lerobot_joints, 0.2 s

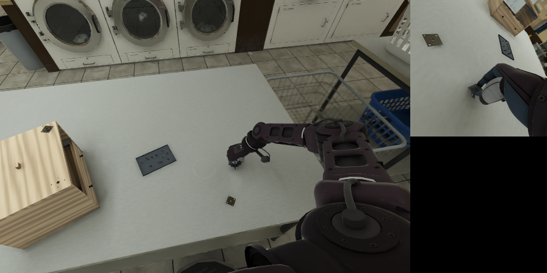R joints 48 57 -90 65 126 -39 -88, 429 -323 16, -4 -10 -99, 38 92 -11, 0, tips 13 34 103, 14 46 104, 5 38 53, -8 36 47, -18 35 43. Torso joints 757. Base. Head -26 51. Camera 119 -37 712, 56 -27 -78, -44 -90 0
{"j1.pos": 48.4, "j2.pos": 56.8, "j3.pos": -90.0, "j4.pos": 64.6, "j5.pos": 125.9, "j6.pos": -39.0, "j7.pos": -88.4, "grip.pos": 0, "thumb_x.pos": 13.5, "thumb_y.pos": 33.6, "thumb_z.pos": 103.3, "index_x.pos": 14.0, "index_y.pos": 46.5, "index_z.pos": 104.2, "middle_x.pos": 5.4, "middle_y.pos": 38.1, "middle_z.pos": 52.7, "ring_x.pos": -8.1, "ring_y.pos": 36.0, "ring_z.pos": 47.4, "little_x.pos": -18.1, "little_y.pos": 35.0, "little_z.pos": 43.0, "t1.pos": 756.7, "forward.pos": 0.0, "left.pos": 0.0, "turn_left.pos": 0.0, "pan.pos": -25.8, "tilt.pos": 51.4}

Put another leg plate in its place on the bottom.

{"j1.pos": 55.1, "j2.pos": 56.2, "j3.pos": -98.9, "j4.pos": 68.6, "j5.pos": 113.2, "j6.pos": -36.8, "j7.pos": -72.8, "grip.pos": 0, "thumb_x.pos": 14.2, "thumb_y.pos": 38.5, "thumb_z.pos": 101.8, "index_x.pos": 14.6, "index_y.pos": 41.3, "index_z.pos": 102.0, "middle_x.pos": 5.4, "middle_y.pos": 38.1, "middle_z.pos": 52.7, "ring_x.pos": -8.2, "ring_y.pos": 36.1, "ring_z.pos": 47.3, "little_x.pos": -17.8, "little_y.pos": 35.1, "little_z.pos": 43.7, "t1.pos": 756.7, "forward.pos": 0.0, "left.pos": -0.1, "turn_left.pos": 0.0, "pan.pos": -25.7, "tilt.pos": 51.4}
